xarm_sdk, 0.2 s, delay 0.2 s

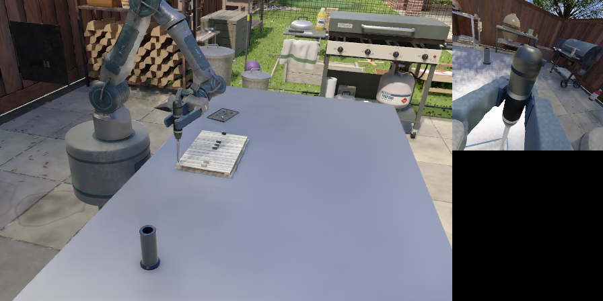R 372 -206 182, -33 -91 -26, -94 34 0, 27. Base. Camera 831 -1269 668, -21 87 -45, 97 26 4
arm.set_servo_cartesian([371.7, -205.9, 182.3, -179.0, -75.1, -111.0])
arm.set_gripper_position(251)
base.move(0.0, 0.0, 0.0)

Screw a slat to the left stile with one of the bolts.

arm.set_servo_cartesian([372.2, -204.7, 178.1, -178.7, -75.0, -111.3])
arm.set_gripper_position(0)
